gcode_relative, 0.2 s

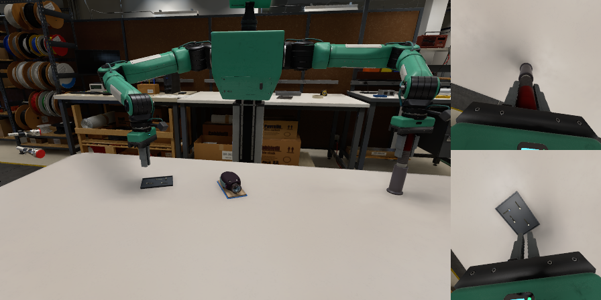R 553 -315 846, 0 0 -100, 100 -5 0, 8. L 460 560 903, 0 1 -100, 26 -97 -1, 30. Base. Camera 1291 103 1170, -93 -16 -33, -17 99 0

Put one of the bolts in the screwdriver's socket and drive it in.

T1 G91 G1 X-1.4 Y3.7 Z-2.8 A0.0 B0.1 C-15.5 S9.1
T2 G91 G1 X0.0 Y0.3 Z0.0 A0.0 B0.0 C0.0 S0.0
